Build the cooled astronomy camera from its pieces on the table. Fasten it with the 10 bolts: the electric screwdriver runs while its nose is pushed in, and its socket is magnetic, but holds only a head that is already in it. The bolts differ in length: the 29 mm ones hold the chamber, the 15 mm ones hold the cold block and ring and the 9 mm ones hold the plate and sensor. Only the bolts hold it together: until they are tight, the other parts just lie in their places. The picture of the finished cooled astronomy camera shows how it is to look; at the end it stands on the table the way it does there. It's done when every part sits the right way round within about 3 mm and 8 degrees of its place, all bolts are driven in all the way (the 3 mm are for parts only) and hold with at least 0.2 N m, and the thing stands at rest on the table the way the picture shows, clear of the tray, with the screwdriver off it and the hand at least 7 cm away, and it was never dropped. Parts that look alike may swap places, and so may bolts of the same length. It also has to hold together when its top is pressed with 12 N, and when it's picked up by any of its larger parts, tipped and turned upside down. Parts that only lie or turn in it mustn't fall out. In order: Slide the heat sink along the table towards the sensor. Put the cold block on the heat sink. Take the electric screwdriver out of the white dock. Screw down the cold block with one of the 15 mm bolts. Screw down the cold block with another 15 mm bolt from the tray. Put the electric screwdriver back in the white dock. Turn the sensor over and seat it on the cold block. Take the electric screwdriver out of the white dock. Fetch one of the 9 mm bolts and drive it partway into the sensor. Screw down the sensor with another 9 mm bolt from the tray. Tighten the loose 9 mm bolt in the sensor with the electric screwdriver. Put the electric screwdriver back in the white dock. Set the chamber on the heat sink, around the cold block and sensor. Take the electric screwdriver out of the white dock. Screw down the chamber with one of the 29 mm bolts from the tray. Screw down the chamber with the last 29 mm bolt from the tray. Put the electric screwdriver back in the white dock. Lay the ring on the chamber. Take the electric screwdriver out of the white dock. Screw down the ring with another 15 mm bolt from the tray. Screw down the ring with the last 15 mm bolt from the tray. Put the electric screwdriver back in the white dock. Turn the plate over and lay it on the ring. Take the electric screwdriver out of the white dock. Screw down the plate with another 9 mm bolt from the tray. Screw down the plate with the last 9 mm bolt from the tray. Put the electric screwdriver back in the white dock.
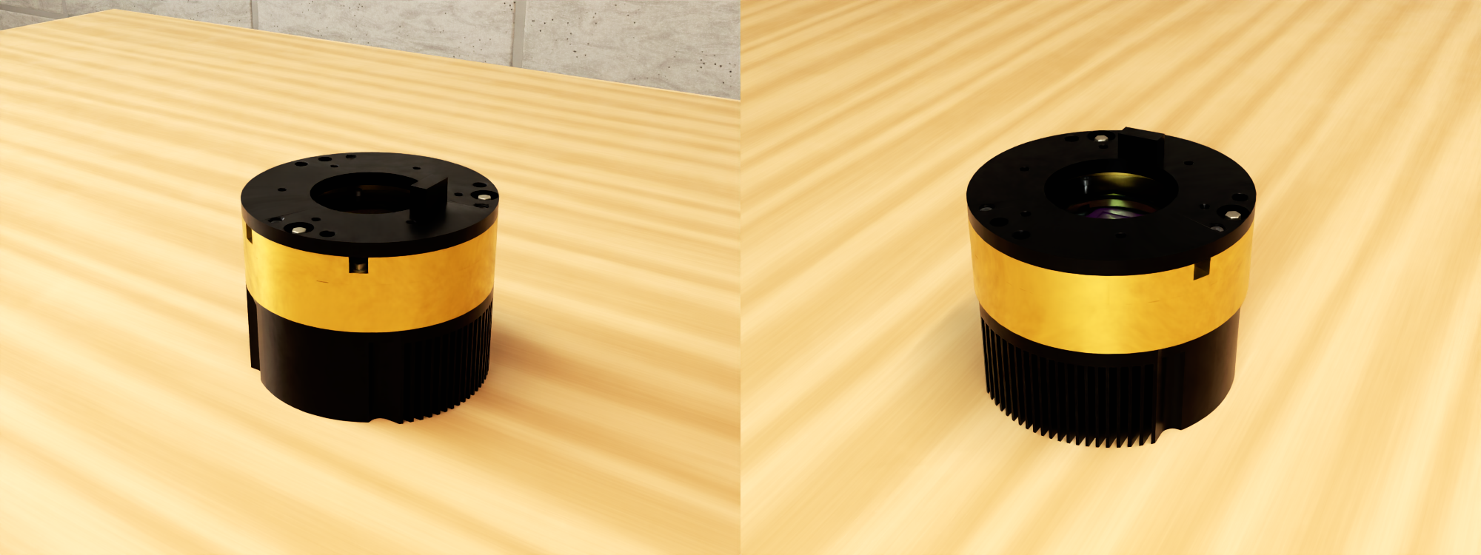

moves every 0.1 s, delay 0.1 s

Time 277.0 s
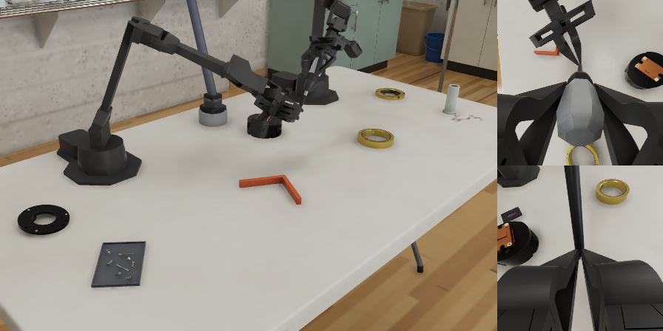C527 R537648617551567554569506428002 L549618632463581455460530587033

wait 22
R505473502
R505472502
L496488502496504499500
L496488502494508497500
R505473502 L496488502494509496500
R505474503501500494514
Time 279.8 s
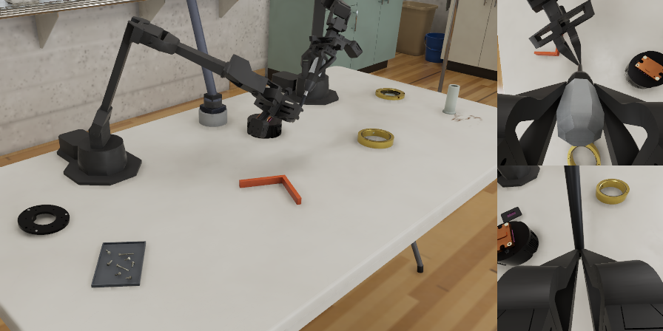C527 R537648617550567554569506428002 L549618632463581455463532587033

R504474502
R504475501
hold
hold
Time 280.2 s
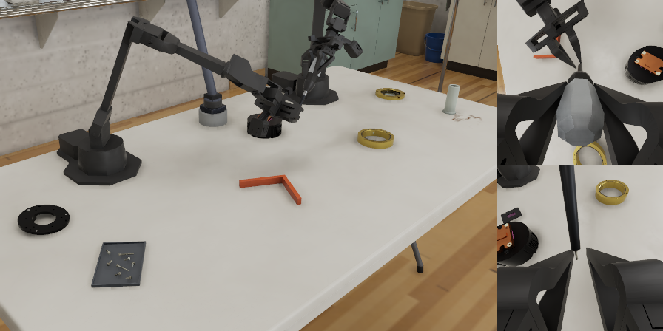C527 R537648617551567554569506428016 L549618632462581455468534589033

hold
hold
hold
hold
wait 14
